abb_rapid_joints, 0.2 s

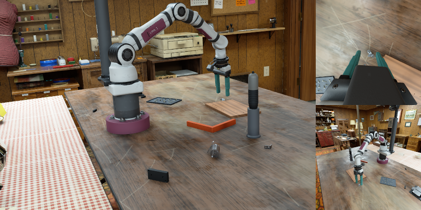R joints -17 57 72 -1 49 -23, 515 187 39, 12 18 -98, 34 -93 -13, 48. Camera -315 -1402 450, 29 92 -25, 95 -32 -7
MoveAbsJ [-16.6,57.1,71.6,-1.4,49.1,-23.4], vmax, fine, tool0;
g_MoveTo 47.5;

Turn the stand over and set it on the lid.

MoveAbsJ [-18.5,60.3,64.5,-10.1,57.3,-11.7], vmax, fine, tool0;
